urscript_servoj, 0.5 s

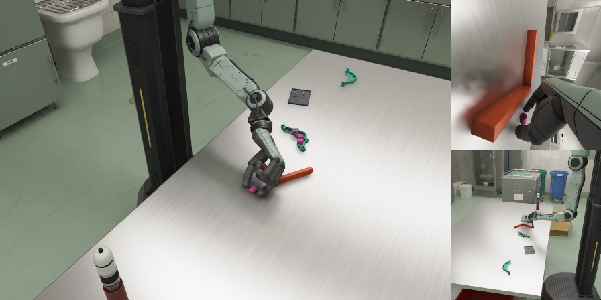R joints 32 -4 85 -56 -35 0, 437 -387 775, -24 -78 -58, 95 -30 2, 18, tips 19 30 149, 20 82 150, 8 52 90, -13 49 79. Torso joints 705. Base. Camera 694 -1130 1542, -33 71 -63, 91 41 -1
servoj([0.5584, -0.0631, 1.4767, -0.9746, -0.6188, 0.0007])
rq_move(216)
set_thumb([0.019, 0.030, 0.149])
set_index([0.020, 0.082, 0.150])
set_middle([0.008, 0.052, 0.090])
set_ring([-0.013, 0.049, 0.079])
set_torso([0.705])
set_base([0.000, 0.000, 0.0000])

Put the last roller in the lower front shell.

servoj([0.5600, -0.0620, 1.4700, -0.9770, -0.6146, 0.0058])
rq_move(234)
set_thumb([0.020, 0.038, 0.148])
set_index([0.021, 0.076, 0.149])
set_middle([0.008, 0.052, 0.088])
set_ring([-0.013, 0.049, 0.078])
set_base([0.000, 0.000, -0.0003])
